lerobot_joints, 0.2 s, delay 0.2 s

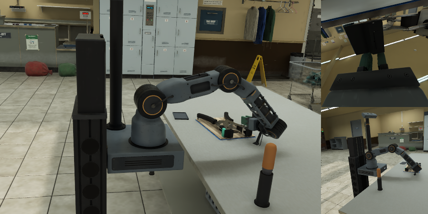R joints -1 67 69 75 95 42, 568 190 79, -27 95 -13, -96 -27 0, 16. Torso joints 430. Base. Camera -151 -1150 567, 20 93 -29, 98 -20 5
{"j1.pos": -1.0, "j2.pos": 67.0, "j3.pos": 69.5, "j4.pos": 74.5, "j5.pos": 94.6, "j6.pos": 42.2, "grip.pos": 17, "t1.pos": 430.0, "forward.pos": 0.0, "left.pos": 0.0, "turn_left.pos": 0.0}

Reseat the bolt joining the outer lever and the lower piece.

{"j1.pos": -1.1, "j2.pos": 68.3, "j3.pos": 68.7, "j4.pos": 74.5, "j5.pos": 94.4, "j6.pos": 41.8, "grip.pos": 17, "t1.pos": 430.0, "forward.pos": 0.0, "left.pos": 0.0, "turn_left.pos": 0.0}
